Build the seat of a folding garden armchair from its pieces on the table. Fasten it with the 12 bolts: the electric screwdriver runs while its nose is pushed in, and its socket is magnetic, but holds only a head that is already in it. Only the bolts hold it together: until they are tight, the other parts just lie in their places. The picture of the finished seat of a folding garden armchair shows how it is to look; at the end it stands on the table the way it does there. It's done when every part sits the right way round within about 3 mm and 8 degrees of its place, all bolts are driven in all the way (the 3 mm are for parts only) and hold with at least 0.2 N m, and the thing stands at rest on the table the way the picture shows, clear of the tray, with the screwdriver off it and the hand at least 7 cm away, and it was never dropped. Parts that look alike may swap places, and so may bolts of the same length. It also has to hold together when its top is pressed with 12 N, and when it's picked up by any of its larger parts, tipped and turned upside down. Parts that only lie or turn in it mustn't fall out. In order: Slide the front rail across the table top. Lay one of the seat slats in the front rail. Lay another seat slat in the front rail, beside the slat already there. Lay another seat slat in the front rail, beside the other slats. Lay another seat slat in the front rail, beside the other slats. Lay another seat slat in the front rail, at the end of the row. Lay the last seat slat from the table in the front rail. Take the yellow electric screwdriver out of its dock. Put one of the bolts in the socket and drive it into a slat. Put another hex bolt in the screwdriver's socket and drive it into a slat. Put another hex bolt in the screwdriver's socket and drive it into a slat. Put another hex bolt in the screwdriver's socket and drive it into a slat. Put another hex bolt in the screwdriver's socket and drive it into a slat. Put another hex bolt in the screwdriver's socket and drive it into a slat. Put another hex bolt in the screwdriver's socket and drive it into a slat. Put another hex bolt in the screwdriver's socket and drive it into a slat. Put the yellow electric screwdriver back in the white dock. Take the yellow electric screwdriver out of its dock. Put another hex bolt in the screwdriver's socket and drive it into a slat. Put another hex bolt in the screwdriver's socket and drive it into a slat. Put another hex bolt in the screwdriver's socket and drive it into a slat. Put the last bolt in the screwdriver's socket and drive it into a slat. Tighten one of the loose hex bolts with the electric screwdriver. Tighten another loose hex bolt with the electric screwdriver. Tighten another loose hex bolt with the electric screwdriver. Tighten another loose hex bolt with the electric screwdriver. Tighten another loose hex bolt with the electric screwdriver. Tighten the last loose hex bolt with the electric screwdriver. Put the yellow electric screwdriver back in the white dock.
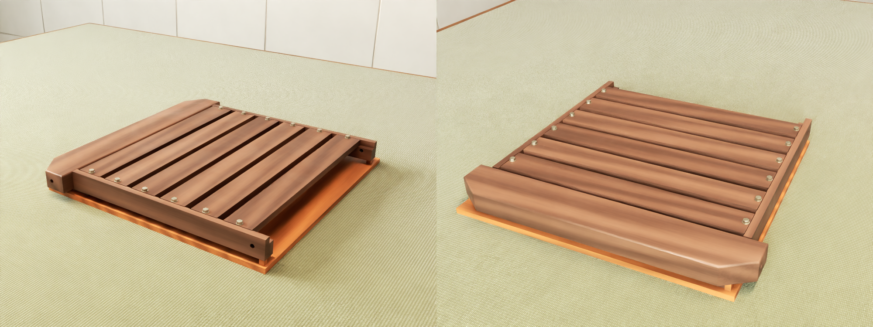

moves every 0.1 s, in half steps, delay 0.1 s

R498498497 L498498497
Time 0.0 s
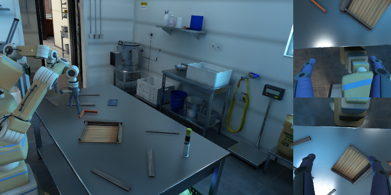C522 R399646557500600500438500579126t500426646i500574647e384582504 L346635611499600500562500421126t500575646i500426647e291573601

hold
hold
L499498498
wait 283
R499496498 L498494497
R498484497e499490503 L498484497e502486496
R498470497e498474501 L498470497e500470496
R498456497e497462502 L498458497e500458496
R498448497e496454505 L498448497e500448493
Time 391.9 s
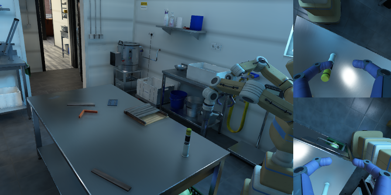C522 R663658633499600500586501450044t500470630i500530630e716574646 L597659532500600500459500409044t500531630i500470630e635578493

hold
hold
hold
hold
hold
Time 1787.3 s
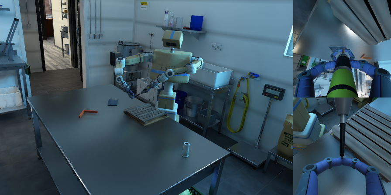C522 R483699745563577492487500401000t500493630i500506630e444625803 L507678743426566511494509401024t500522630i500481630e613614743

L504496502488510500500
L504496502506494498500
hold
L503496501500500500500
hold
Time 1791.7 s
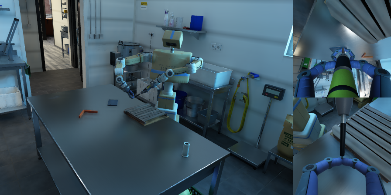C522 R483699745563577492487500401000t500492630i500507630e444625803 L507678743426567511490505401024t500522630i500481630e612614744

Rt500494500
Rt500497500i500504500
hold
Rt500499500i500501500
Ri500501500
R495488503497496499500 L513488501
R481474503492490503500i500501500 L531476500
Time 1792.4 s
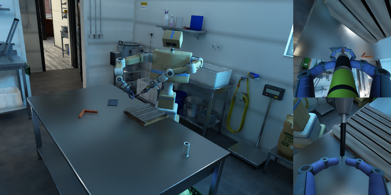C522 R483699745563577492487500401013t500485630i500514631e444625803 L507678743426567511490505401024t500522630i500481630e612614744

R466470503482476509500 L551470491501496494500
R459482502467456516500 L566470481506492487500
R457492504458442520500t500501500i500499500 L580478473509490480500
R460496504457436522500 L589484465512486474500e536454494
R460498504459434521500t500502500i500497499 L596490460511482469500
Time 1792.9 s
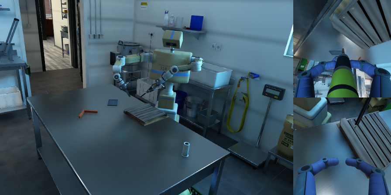C522 R473695745557582492523475406013t500485630i500515631e443620802 L523673738433574509497509401024t500522630i500481630e622607740

R462498503462434522500t500501500i500499500 L597492459511480469500
R461498501462432522500e509472485 L601492457510480467500
R462500503463430521500t500499500 L604490458508480469500
R463500505468432520500t500500501 L602490459507480470500
R463500505471430521500 L600490460506478468500
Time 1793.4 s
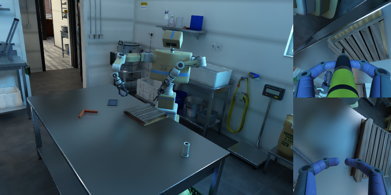C522 R462696746545589495576459449011t500486630i500513630e444613800 L548672726453588506518516403024t500522630i500481630e632597739

R462500503471428521500t500501500 L601488457506476468500
R461500501472428520500 L599488458504476469500e498466511
R462500503474426519500 L597490459503476467500
R462500503477426519500 L596492460501476468500
R462500503480426520500t500501499i500498499e511496484 L593492460500476469500
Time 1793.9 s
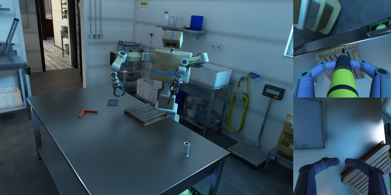C522 R451697746533594497594467510010t500486630i500513630e446609798 L571670716476597503539512409024t500522630i500481630e635588741

R463498505481424519500t500503499i500495498 L591492461498478471500
R463500505484424520500e509506485 L578492469498482475500
R459500502484422520500t500503499 L562492477498484482500
R462502503488424519500t500499501i500502502e515508479 L539496487498490489500
R462500503490424518500 L519498497498496494500
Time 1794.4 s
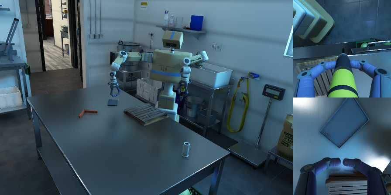C522 R439698746517599499563490577003t500490629i500509629e447608796 L593670706498600500557501418024t500522630i500481630e634585743

R463500502492422517500e514508481 L506496501
R462502503495422518500
R464500504498430515500t500501500i500499500e514510484
R473498503499444513500i500499500
R483496504499462510500
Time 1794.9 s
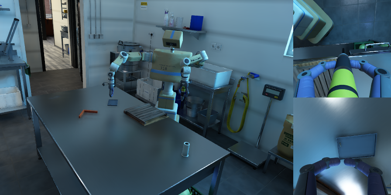C522 R428700747503600501503499600006t500488630i500511631e450608792 L594670706500600499558499418024t500522630i500481630e633585743

hold
hold
hold
R504498502500500500500
hold
hold
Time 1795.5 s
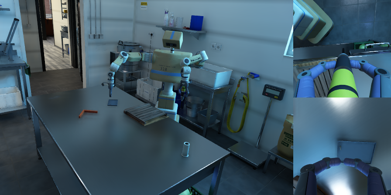C522 R426699746500600500491500600005t500489630i500511631e450608792 L594669706500600499558499418024t500522630i500481630e633585743

hold
hold
hold
hold
hold
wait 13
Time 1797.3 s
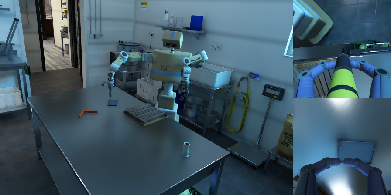C522 R426699746500600500491500600005t500489630i500511631e450608792 L594669706500600499558499418024t500522630i500481630e633585743

hold
hold
hold
hold
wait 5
B500500498
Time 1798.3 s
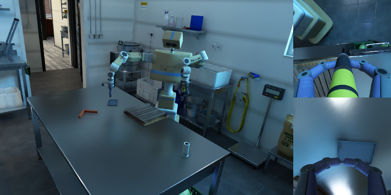C522 R426699746500600500491500600005t500489630i500511631e450608792 L594669706500600499558499418024t500522630i500481630e633585743

B501502488
B501505473
B502507456
B503509443
B504510435
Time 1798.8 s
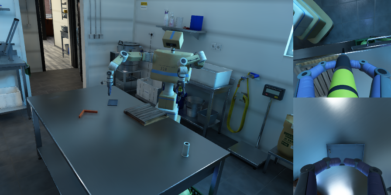C522 R421699760500600501500499600005t500489630i500511631e449608801 L585669704500600499550499413024t500522630i500481630e628585738

B504511430
B504511433
B503510439
B503508450
B502505467
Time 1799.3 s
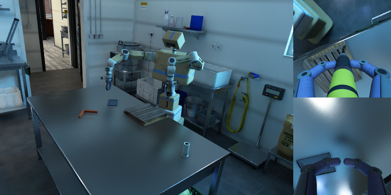C522 R414699794500600500523500597005t500489630i500511631e450608828 L560670702500600499528499404024t500522630i500481630e610585726

B501502483
hold
hold
hold
hold
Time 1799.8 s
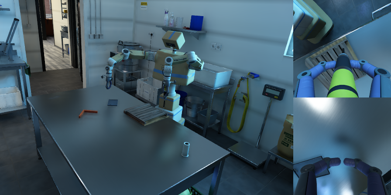C522 R413699801500600500528500596005t500489630i500511631e452608835 L555669702500600499524499403024t500522630i500481630e605585723

hold
hold
hold
hold
hold
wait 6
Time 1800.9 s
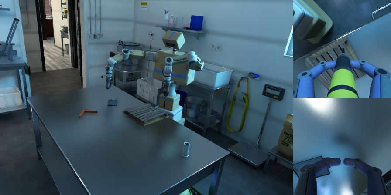C522 R413699801500600500528500596005t500489630i500511631e452608835 L555669702500600499524499403024t500522630i500481630e605585723

hold
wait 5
L507504503502500499500
L511518502506500498500
L513524501508500497500i500529479
L512518500
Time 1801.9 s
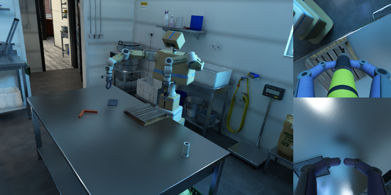C522 R413699801500600500528500596005t500489630i500511631e452608835 L556672703501600501524501403024t500522630i500481630e605587723

L508512502502500499500
L507506503
L505502504
L504502502
L504502502
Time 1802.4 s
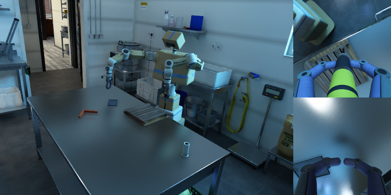C522 R413699801500600500528500596005t500489630i500511631e452608835 L557675703502600503524503403024t500522630i500481630e604589722

L504504502
hold
hold
hold
hold
hold
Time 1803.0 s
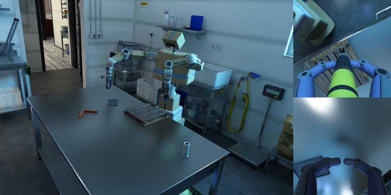C522 R413699801500600500528499596005t500489630i500511631e452608835 L557677703502600503524503403024t500522630i500481630e604590721

hold
hold
hold
hold
hold
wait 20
